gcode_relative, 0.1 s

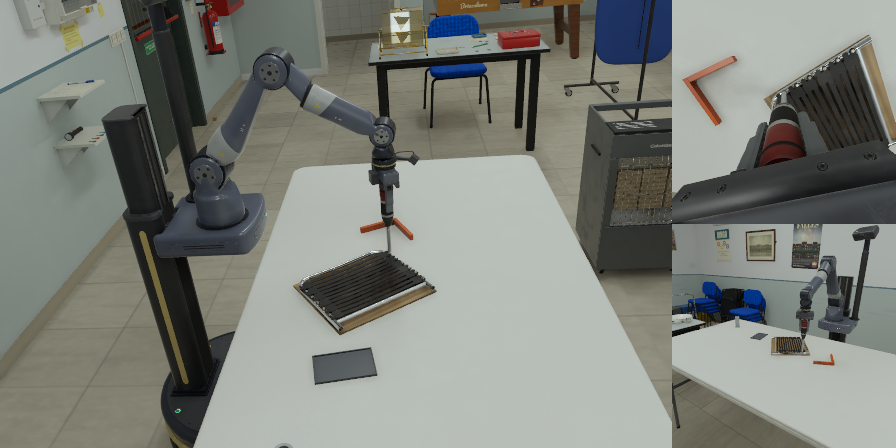R 573 -36 190, -1 0 -100, 34 -94 0, 37. Base. Camera 640 -1583 986, -12 87 -48, 99 9 -10

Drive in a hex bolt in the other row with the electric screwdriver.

G91 G1 X0.4 Y-0.9 Z-0.9 A0.0 B0.0 C0.0 S0.4
